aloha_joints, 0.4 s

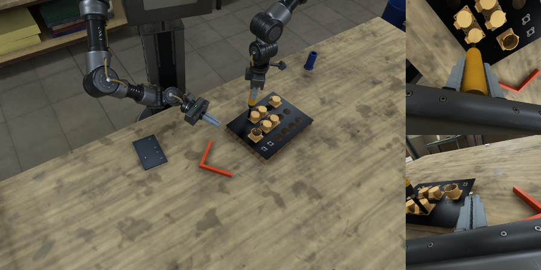R joints 55 14 -122 91 52 -34 -124, 542 62 104, 75 64 -18, 65 -76 0, 2. L joints 106 28 -123 108 -62 6 53, 502 223 187, 0 0 -100, 91 -42 0, 30. Torso joints 773. Base. Camera 1242 -256 1047, -56 21 -80, 31 95 3
[1.851, 0.482, -2.144, 1.883, -1.080, 0.104, 0.924, 0.27, 0.967, 0.245, -2.131, 1.591, 0.904, -0.586, -2.166, 0.01, 0.773, 0.000, 0.000, 0.000]

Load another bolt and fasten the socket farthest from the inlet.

[1.854, 0.484, -2.142, 1.882, -1.081, 0.112, 0.919, 0.00, 0.968, 0.245, -2.130, 1.590, 0.902, -0.586, -2.164, 0.00, 0.773, 0.000, 0.000, 0.000]
